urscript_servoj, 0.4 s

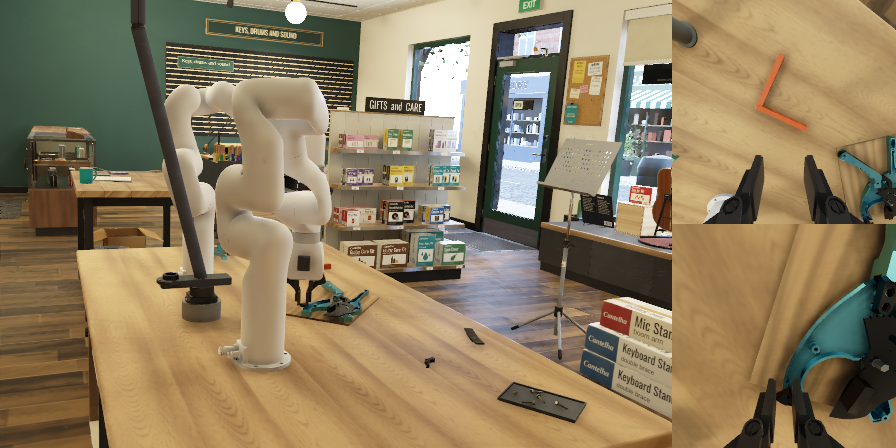R joints 25 -5 30 156 5 29 -15, 262 -58 816, 0 0 -100, 91 -42 0, 16. L joints 29 -19 -27 139 -10 59 -142, 432 330 961, 0 0 -100, 50 -87 0, 41. Camera -349 -1552 1293, 42 89 -17, 91 -41 6
servoj([0.4328, -0.0941, 0.5158, 2.7163, 0.0924, 0.5098, -0.2663]) # right
rq_move(211) # right
servoj([0.5069, -0.3336, -0.4758, 2.4206, -0.1756, 1.0295, -2.4768]) # left
rq_move(139) # left

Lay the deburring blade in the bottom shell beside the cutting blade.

servoj([0.4311, -0.0966, 0.5067, 2.7180, 0.1086, 0.5136, -0.2827]) # right
rq_move(232) # right
